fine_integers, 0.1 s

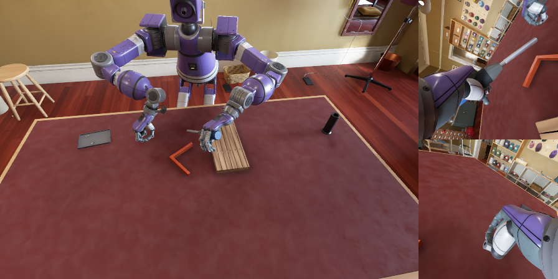R 551 -142 40, 13 15 -98, 58 -81 -5, 0, tips 18 41 105, 19 54 107, 6 45 63, -10 43 56. L 673 173 171, 55 1 -84, -43 86 -27, 0, tips 19 -68 115, 21 -74 125, 5 -42 121, -13 -61 121. Base. Camera 1206 211 789, -68 -6 -73, -11 99 2
55102,-14161,4023,-28858,-9127,-2650,0,1829,4134,10523,1912,5415,10683,630,4470,6271,-991,4270,5632,67332,17313,17128,-6872,24824,-1913,0,1877,-6777,11451,2146,-7372,12506,498,-4215,12124,-1260,-6126,12132,0,0,0

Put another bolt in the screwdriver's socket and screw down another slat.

54841,-14217,4874,-27767,-9870,-4379,0,1845,4545,10282,1994,4958,10442,626,4515,6331,-989,4255,5671,67277,17293,17228,-6892,24855,-1922,0,2132,-8782,9942,2064,-6335,12332,499,-3663,11840,-1258,-6128,12135,1,0,1
